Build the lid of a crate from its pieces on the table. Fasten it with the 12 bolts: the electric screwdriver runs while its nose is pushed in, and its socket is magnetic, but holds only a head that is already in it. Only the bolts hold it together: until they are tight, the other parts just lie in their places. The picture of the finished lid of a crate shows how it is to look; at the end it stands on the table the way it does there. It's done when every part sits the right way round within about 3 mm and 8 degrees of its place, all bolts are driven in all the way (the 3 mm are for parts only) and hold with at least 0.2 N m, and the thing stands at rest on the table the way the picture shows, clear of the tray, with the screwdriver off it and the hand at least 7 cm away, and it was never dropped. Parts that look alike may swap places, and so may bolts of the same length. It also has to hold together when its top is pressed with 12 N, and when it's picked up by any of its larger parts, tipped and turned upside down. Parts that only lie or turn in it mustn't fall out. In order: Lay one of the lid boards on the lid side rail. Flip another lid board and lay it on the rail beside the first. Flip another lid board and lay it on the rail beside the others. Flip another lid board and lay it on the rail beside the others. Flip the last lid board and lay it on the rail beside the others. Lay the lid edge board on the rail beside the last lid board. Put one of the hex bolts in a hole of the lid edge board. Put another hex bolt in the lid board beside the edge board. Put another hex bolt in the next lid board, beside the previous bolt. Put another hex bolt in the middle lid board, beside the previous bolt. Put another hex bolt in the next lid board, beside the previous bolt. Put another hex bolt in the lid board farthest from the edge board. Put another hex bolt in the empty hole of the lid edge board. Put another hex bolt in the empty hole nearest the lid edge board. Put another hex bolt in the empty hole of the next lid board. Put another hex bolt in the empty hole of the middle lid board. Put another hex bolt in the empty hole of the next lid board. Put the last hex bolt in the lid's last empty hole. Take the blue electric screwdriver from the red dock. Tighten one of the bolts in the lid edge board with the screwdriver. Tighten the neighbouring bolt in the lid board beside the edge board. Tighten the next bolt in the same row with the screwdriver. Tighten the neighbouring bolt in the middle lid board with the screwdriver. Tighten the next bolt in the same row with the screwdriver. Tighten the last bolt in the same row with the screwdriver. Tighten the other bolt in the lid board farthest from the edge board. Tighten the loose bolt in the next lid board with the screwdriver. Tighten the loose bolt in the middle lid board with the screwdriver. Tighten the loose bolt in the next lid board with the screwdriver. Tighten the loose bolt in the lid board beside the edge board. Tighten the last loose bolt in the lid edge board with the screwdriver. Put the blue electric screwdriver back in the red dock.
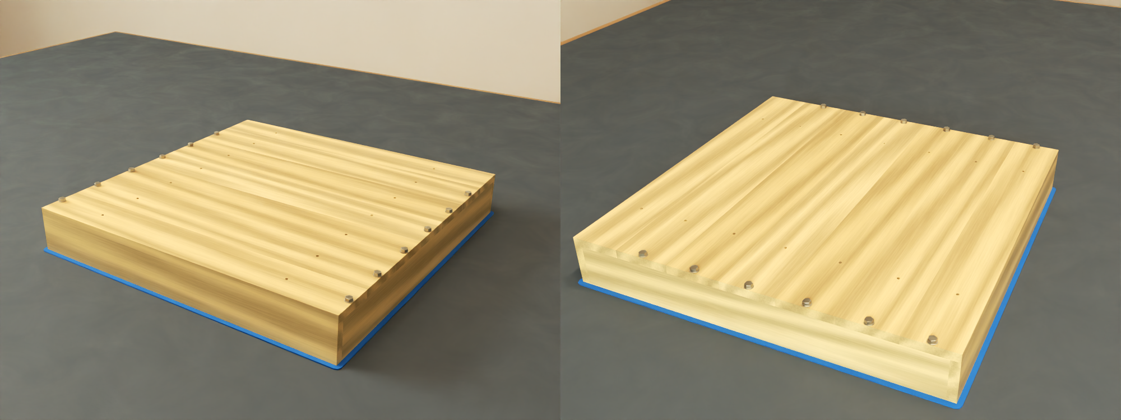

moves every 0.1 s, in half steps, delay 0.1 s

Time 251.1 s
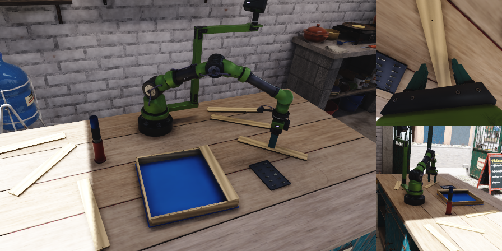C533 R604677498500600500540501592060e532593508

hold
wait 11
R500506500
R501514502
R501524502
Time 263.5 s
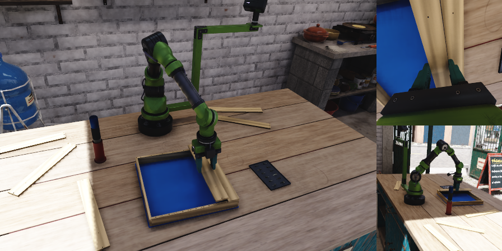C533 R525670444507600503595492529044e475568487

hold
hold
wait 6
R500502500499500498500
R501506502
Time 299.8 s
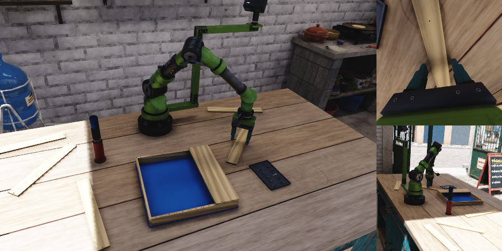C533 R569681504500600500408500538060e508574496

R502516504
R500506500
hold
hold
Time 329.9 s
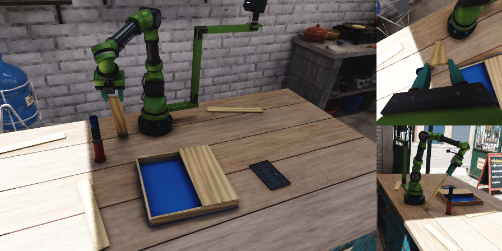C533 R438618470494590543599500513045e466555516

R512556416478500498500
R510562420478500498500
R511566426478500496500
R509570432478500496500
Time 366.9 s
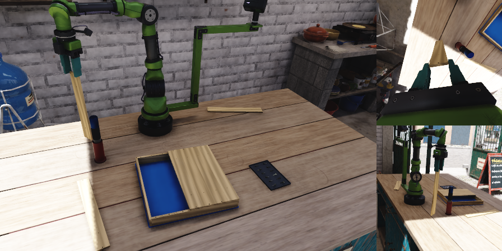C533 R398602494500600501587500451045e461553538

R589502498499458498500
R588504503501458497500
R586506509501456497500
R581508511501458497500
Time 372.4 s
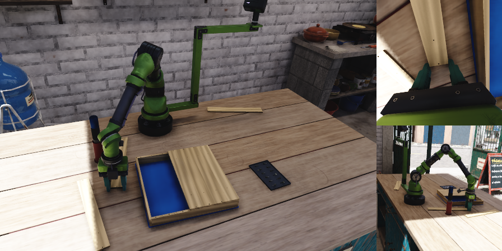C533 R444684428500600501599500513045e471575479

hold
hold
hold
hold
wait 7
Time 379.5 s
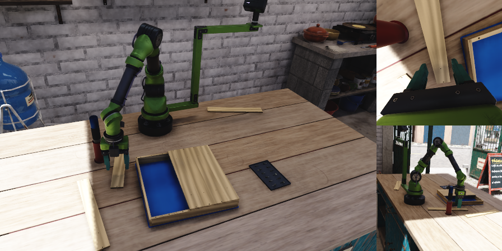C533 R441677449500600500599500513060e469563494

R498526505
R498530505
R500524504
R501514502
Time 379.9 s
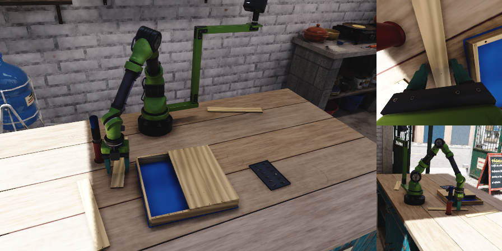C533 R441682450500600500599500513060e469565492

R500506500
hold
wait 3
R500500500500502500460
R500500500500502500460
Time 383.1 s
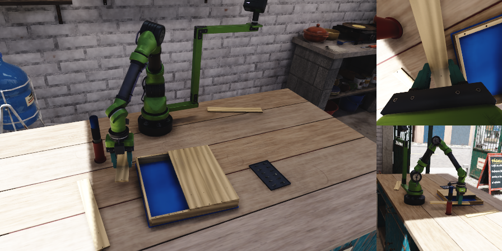C533 R448670446501600500599499515044e472561498

R582480454500494496500
R585490450500492496500e534514479
R586496449500492496500
R589500450500492496500
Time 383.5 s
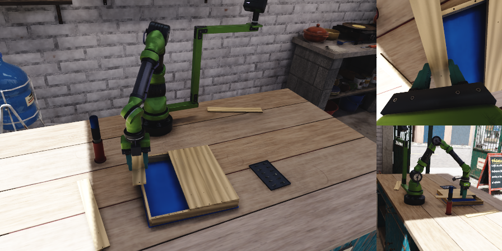C533 R465665436504600500598496520044e478562497

R589504450503492496500
R587504451503492496500
R580508455500494496500
R573514459500494496500
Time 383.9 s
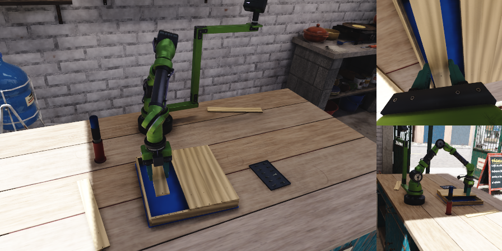C533 R484665425506600502596494525044e485568490

R556520468
R536520478501496497500
R518516488
R507510496
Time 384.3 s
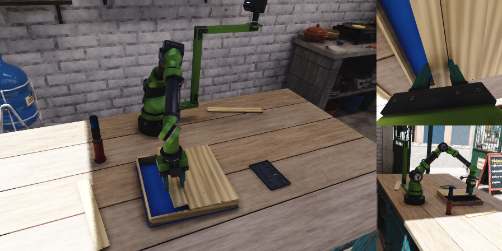C533 R497669418508600503595491529044e490574484

R500504500
hold
hold
R500500500
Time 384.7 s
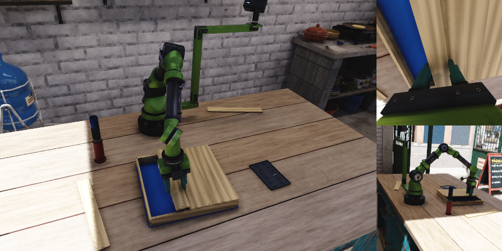C533 R498671418509600503595491529044e490575484

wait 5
R500500500
R500504500
R499510498
R499512498
R500512500501502497500
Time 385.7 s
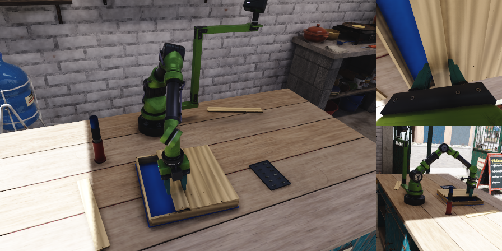C533 R498672417508600503595491529044e490575483

R501508502
R501504502500500500500
R503502501
hold
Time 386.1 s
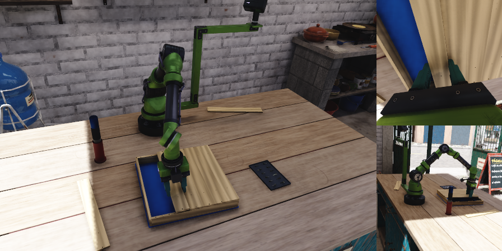C533 R498674418510599503595490529044e490576482

hold
R503500501
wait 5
R501500502500500500514
hold
hold
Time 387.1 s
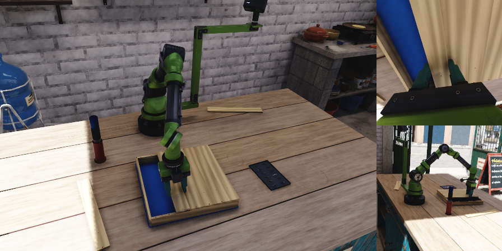C533 R498674418509600503595491529044e490576482

hold
hold
hold
R499498498
R500490500
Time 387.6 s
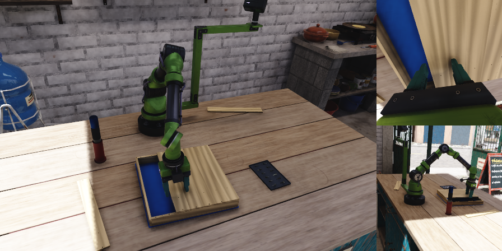C533 R498674418509600503595490529058e490576483

R500482500
R500470500
R499466498
R499472498
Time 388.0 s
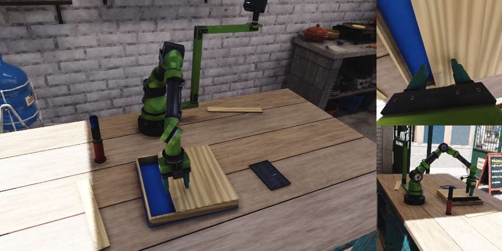C533 R498669418509600503595490529058e490574484

R500484500
R500492500
hold
hold
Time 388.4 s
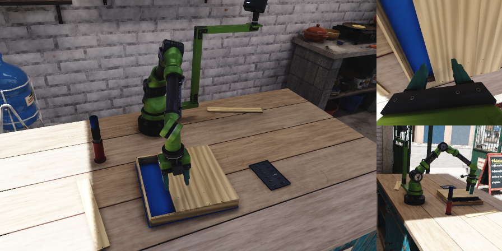C533 R498666418509600503595491529058e489573485

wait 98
R501498502
R504492503
R516488512500496500500
R528486523500494500505
R544490540500490500500
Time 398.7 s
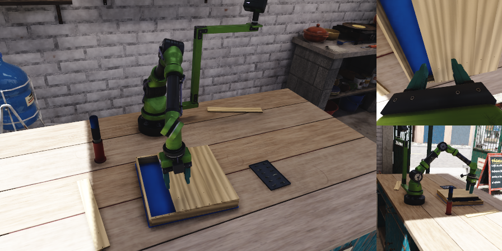C533 R500664419509600503595490530058e490572487

R560496557501486502500
R567502566501482502500
R570506572501482502496
R569506574501482502500
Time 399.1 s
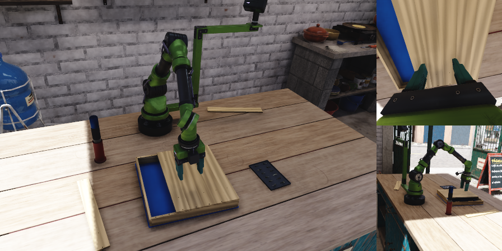C533 R512663430508600504592491539063e492568494

R565506576501480502500
R563506580500480500500
R561506581500480500500
R559506582499480503500
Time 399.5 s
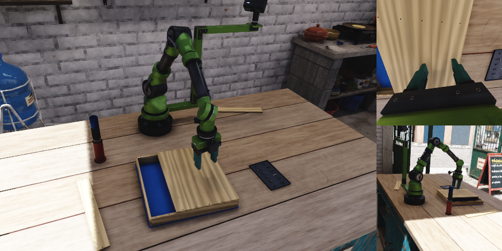C533 R526665447506600505585492552059e495564503

R558504583499480503500
R555504586501478502500
R553504587500478500500
R552504585500478500500
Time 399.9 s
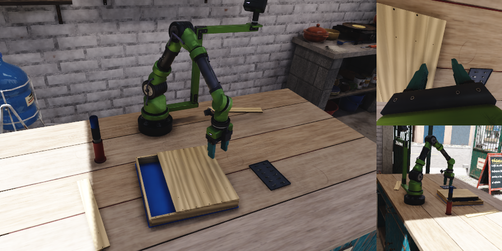C533 R539666465504600505576494565059e497562511

R549506587499478503500
R548506590499476503500e514498535
R544506592500476500500
R543506593500476500500
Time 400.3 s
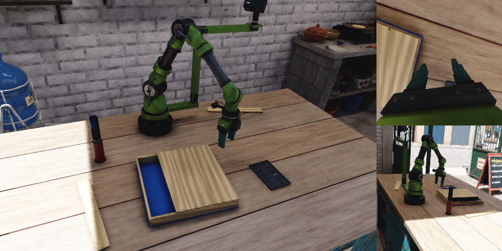C533 R550667484502600505564495577059e499561518

R541506594498476501500
R539506595498476501500
R537506596500478500500e513504516
R536506597500478500500e513506507
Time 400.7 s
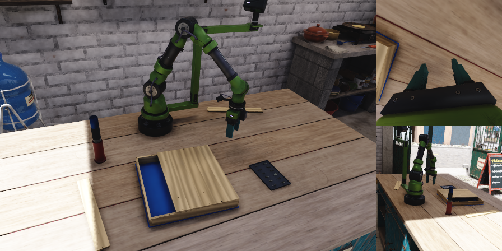C533 R560668507500600503547497588059e503561525

R533506596498476501500e516508505
R531506597498476501500e522510502
R529506598500478500500e524514498
R526506600500480500500e526516502
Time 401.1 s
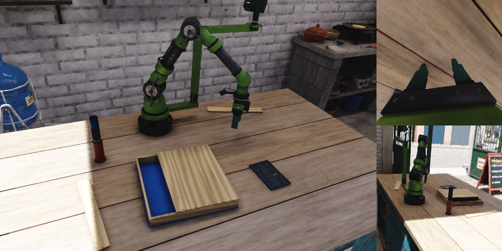C533 R566670526499600502532498595059e506563525

R521506600499480498500e530518505
R519506599499478498500e531520504
R519506599500480500500e537526501
R515506601500480500500e542530503
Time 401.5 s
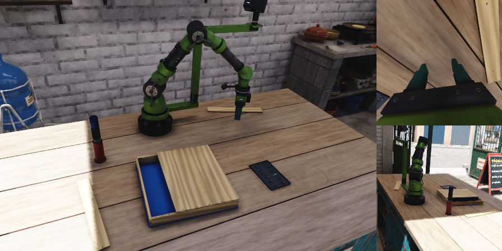C533 R571671548499600501517499599059e513567526

R511504601499480498500e542534507
R507506598499482498500e543538509
R504508593500484500500e546542510
R504512575500486500500e541542510
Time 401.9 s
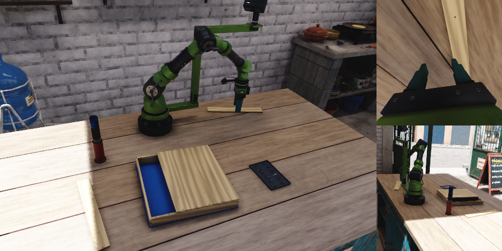C533 R574672569499600500503500600059e522574528

R501518554499490498500e532536508
R501518531
R500514513502498499500e514518497
R502508504
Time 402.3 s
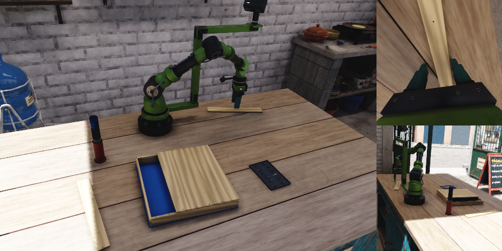C533 R574675582500600499495501600059e529582530

R500504500
hold
hold
hold
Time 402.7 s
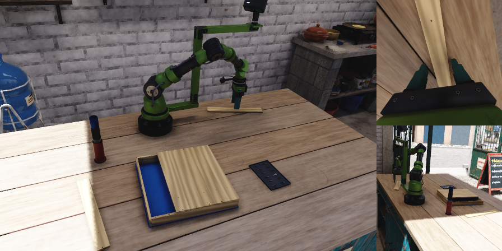C533 R574677582500600500495500600059e530583529

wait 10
R500504500
R501512502e509512495
R501520502
R503528501e519528490
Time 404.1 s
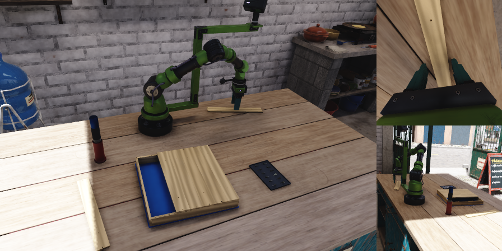C533 R574678583500600500495500600059e531584529

R502530504e521534489
R501522502
R500510500e508514494
hold
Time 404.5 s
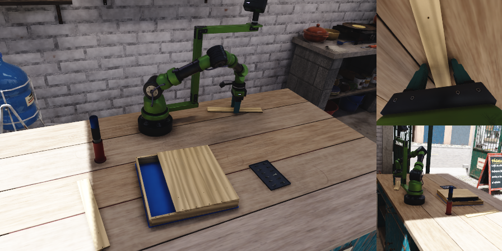C533 R574683583500600500495500600059e534590527

hold
R500500500
hold
R500500500500500500460
R500500500500500500460
R500500500500500500460
hold
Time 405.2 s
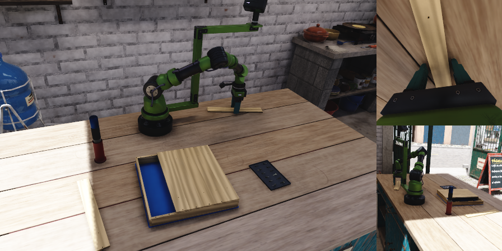C533 R574684583500600500495500600053e535591526

R500500500500500500460
R500500500500500500490
R500500500500500500490
R500500500500500500490
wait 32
R500496500
R500488500
R500480491500504500500
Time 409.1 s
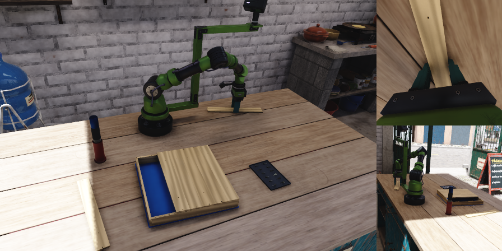C533 R574684583500600500495500600045e535590526

R497472477500510500500
R491470457498518501500
R488474434498526501500
R485482417500534500500
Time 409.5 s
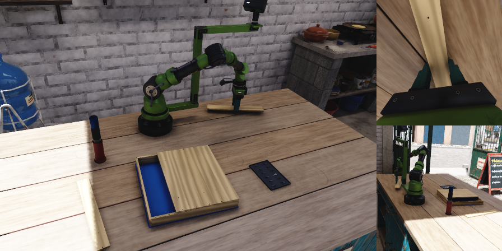C533 R574678578500600499502501600045e531586523

R482492407500540500500
R482498403501542502500e458476443
R483502400501544502500
R485506404500542500500
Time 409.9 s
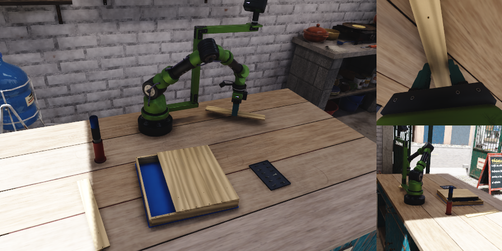C533 R570676558500600500530500595045e522579511

R484512411498538501500
R487518428498530501500
R489522449500522500500e489504474
R495522469500514500500
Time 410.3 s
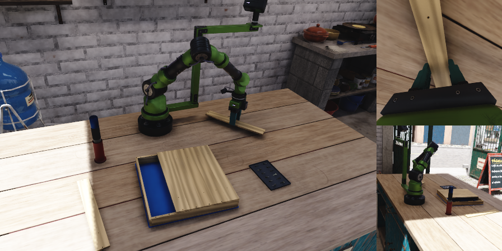C533 R567678539500600500556500583045e515576503

R497522486
R500516496
R500510500
R500506500
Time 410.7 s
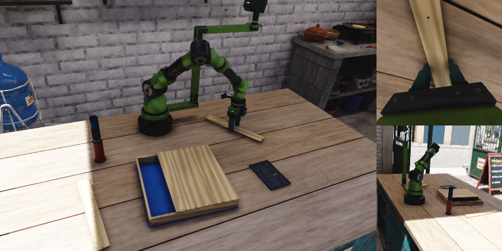C533 R566683535500600500561500579045e515578500

hold
hold
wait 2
R500500500500500500515
hold
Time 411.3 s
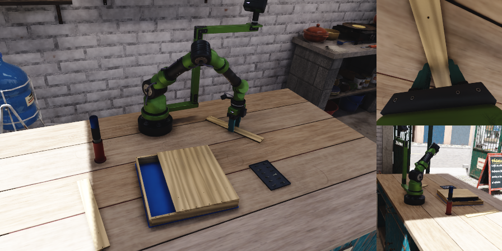C533 R566684535500600500561500579045e515578500

hold
hold
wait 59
R502498499
R502494499
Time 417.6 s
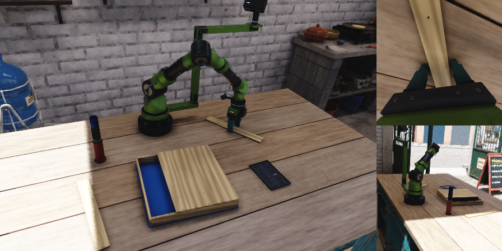C533 R566684535500600500561500579060e515578500

R505490497
R516484487
R528480476
R546478464
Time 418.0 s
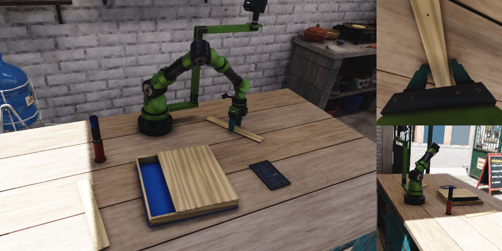C533 R568681534500600500561500579060e515578500

R561480454
R571484446
R573488445
R568492448e527538490
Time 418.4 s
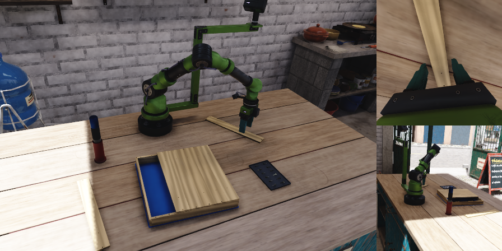C533 R580677524500600500561500579060e518581498

R558498456
R543506466
R531510477
R517510489
